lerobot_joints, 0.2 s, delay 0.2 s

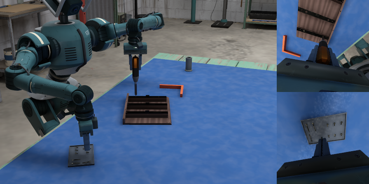R joints 86 50 -91 67 -91 85 146, 556 -389 45, 0 1 -100, -77 64 0, 2. L joints 106 41 -88 116 -74 96 28, 374 131 188, -1 1 -100, -76 -65 0, 32. Torso joints 278. Base. Camera 1478 -1224 747, -58 73 -37, 78 62 -1
{"right_j1.pos": 86.1, "right_j2.pos": 50.5, "right_j3.pos": -91.0, "right_j4.pos": 67.0, "right_j5.pos": -90.7, "right_j6.pos": 85.0, "right_j7.pos": 146.0, "right_grip.pos": 2, "left_j1.pos": 105.6, "left_j2.pos": 40.6, "left_j3.pos": -87.7, "left_j4.pos": 116.4, "left_j5.pos": -73.5, "left_j6.pos": 96.2, "left_j7.pos": 27.7, "left_grip.pos": 29, "t1.pos": 277.6, "forward.pos": 0.0, "left.pos": 0.0, "turn_left.pos": 0.0}

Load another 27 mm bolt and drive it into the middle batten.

{"right_j1.pos": 86.1, "right_j2.pos": 50.5, "right_j3.pos": -91.0, "right_j4.pos": 67.0, "right_j5.pos": -90.7, "right_j6.pos": 85.0, "right_j7.pos": 146.0, "right_grip.pos": 0, "left_j1.pos": 104.9, "left_j2.pos": 40.6, "left_j3.pos": -88.2, "left_j4.pos": 116.9, "left_j5.pos": -74.3, "left_j6.pos": 95.7, "left_j7.pos": 28.0, "left_grip.pos": 0, "t1.pos": 277.7, "forward.pos": 0.1, "left.pos": 0.1, "turn_left.pos": 0.0}
